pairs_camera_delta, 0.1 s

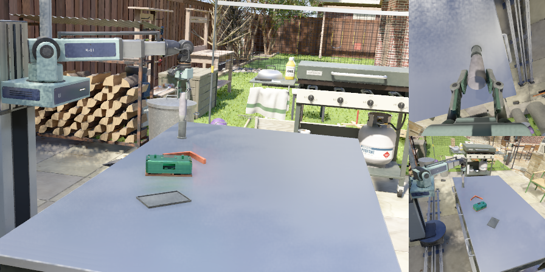R -100 -193 2341, -4 97 25, -82 -17 55, 37. Base. Camera 555, 5 -97 -23

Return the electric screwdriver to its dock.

position x=+0 y=+2 z=+0 rotation rx=+0.0 ry=+0.0 rz=-0.1 grip=-10
